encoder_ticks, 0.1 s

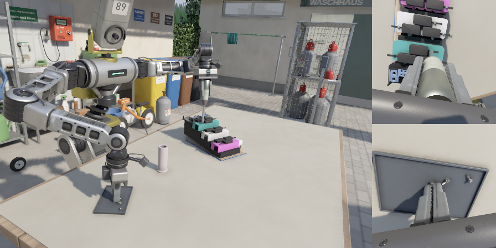R joints 75 61 -95 95 -100 76 -18, 431 -338 16, -4 -4 -100, 81 -59 -1, 2. L joints 90 61 -67 108 -85 102 19, 434 269 272, 16 -10 -98, -47 -88 1, 34. Torso joints 360. Base. Camera 963 -850 526, -46 83 -32, 86 51 7
2904,2744,967,3133,912,2911,1842,2,3078,2742,1291,3276,1078,3209,2269,34,360,0,0,2048

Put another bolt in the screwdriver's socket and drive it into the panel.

2902,2742,966,3130,912,2910,1841,0,3076,2741,1290,3275,1077,3209,2269,24,360,0,0,2048
